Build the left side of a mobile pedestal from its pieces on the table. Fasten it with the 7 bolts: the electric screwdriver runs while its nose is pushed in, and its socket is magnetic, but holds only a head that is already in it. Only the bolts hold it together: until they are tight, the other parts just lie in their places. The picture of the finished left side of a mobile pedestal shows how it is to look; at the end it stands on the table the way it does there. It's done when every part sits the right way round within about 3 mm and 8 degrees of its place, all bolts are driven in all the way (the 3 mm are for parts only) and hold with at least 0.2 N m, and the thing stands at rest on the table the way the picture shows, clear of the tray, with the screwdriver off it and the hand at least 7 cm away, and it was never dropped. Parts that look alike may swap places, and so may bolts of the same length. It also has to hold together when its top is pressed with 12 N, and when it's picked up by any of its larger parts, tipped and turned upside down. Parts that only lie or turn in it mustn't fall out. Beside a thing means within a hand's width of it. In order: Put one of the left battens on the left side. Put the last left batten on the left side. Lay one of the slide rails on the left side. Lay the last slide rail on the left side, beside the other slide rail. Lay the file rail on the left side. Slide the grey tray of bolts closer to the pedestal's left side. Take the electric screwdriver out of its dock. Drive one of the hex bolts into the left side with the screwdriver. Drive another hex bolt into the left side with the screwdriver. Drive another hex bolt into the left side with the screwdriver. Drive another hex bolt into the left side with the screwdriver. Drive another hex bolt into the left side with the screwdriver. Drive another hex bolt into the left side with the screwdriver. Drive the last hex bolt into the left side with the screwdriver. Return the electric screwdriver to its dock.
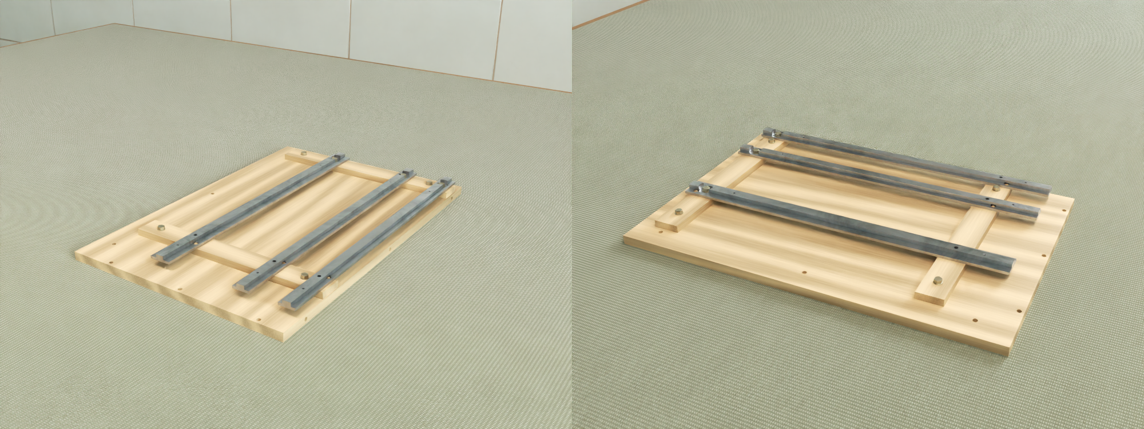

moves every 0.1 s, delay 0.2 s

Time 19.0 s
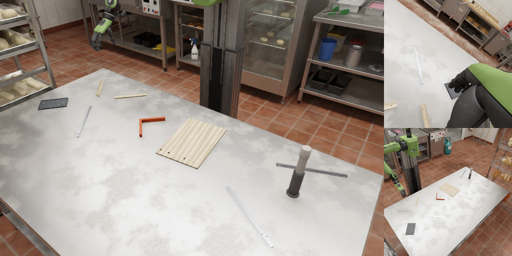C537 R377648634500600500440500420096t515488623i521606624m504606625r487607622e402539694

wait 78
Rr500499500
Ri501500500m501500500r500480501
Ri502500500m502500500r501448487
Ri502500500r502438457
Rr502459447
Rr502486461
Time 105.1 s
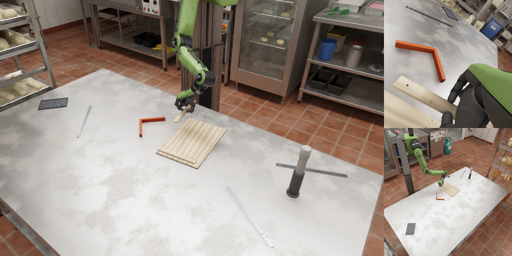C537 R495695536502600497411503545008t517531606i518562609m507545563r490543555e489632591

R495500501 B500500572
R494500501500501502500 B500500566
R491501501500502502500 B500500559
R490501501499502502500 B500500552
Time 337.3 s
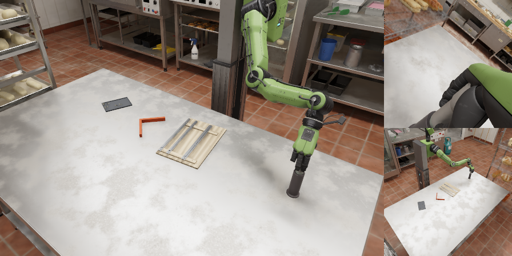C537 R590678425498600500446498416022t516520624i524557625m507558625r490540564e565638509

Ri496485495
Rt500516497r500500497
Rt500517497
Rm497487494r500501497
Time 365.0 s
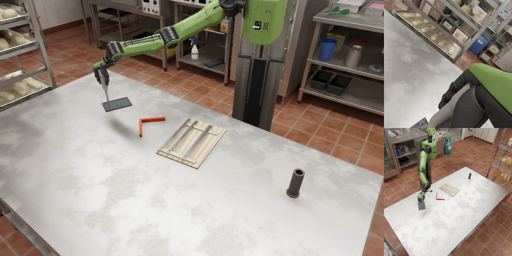C537 R380676579494600506415491553021t515517624i524552625m505554625r490543556e468627603

R502502501500501500500
R503499502500502500500
R503498502500503500500
R503498502500503500500
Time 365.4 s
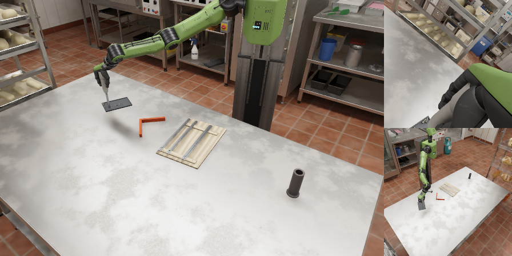C537 R381678579494600506416491553021t515517624i524552625m505554625r490543556e468628603

R503498503500503500500
R503499503500503500500
R503499502500502500500
R503498502500502500500
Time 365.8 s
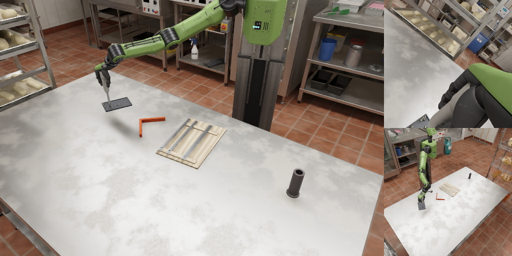C537 R382678580494600507418491557021t515517624i524552625m505554625r490543556e468628604

R504498502500503500500
R504499502500503500500
R504499501500502500500
R504499501500502500500
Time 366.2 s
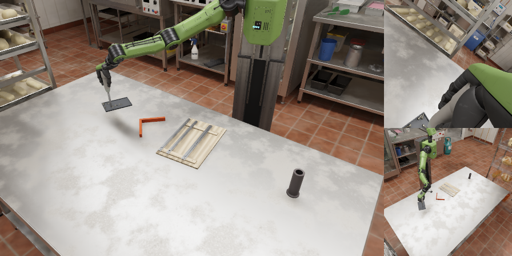C537 R383678581494600507420491560021t515517624i524552625m505554625r490543556e469629605

R504499501500503500500
R504499501500503500500
R505499500500503500500
R505499500
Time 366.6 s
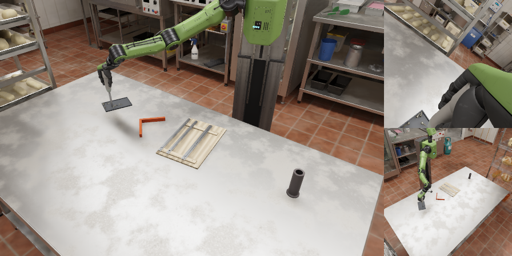C537 R384678582494600507422491563021t515517624i524552625m505554625r490543556e469629605

R504499500500502500500i496488494
R504499501500503500500
R505499500500503500500
R505499499500503500500i498487495
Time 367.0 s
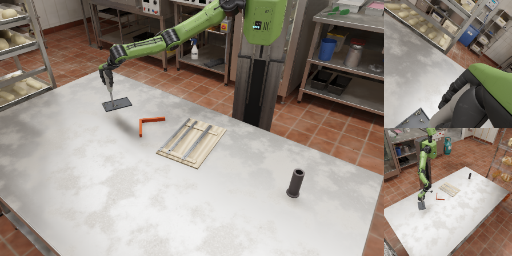C537 R386678582494600507425491565021t515517624i522553625m505554625r490543556e469630605

R506498499
R506498499500502500500
R505497499500502500500
R503495500500502500500
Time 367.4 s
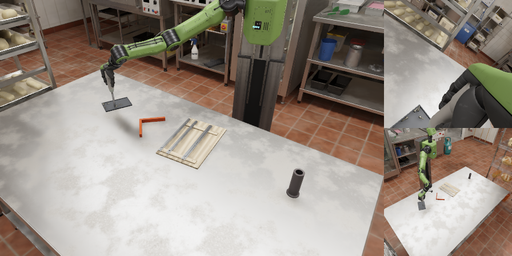C537 R388678582494600508427491568021t515517624i523552626m505554625r490543556e470631606

R501491501500502500500
R499487502500503500500
R499484504500504500500
R499487504500504500500
